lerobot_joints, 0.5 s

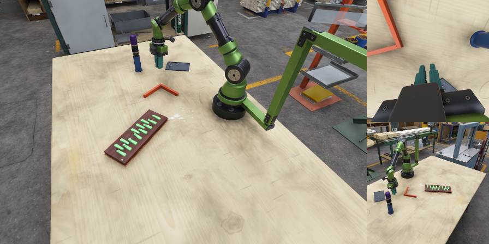R joints 55 33 -11 94 -5 63 -112, 224 -398 840, 7 4 -100, 39 -92 -1, 12. Camera 520 583 1430, -29 -63 -72, -91 41 1
{"j1.pos": 54.6, "j2.pos": 33.4, "j3.pos": -11.1, "j4.pos": 94.0, "j5.pos": -4.5, "j6.pos": 63.3, "j7.pos": -111.6, "grip.pos": 13}

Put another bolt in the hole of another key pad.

{"j1.pos": 54.0, "j2.pos": 45.2, "j3.pos": -27.8, "j4.pos": 83.2, "j5.pos": 5.7, "j6.pos": 67.3, "j7.pos": -111.1, "grip.pos": 13}
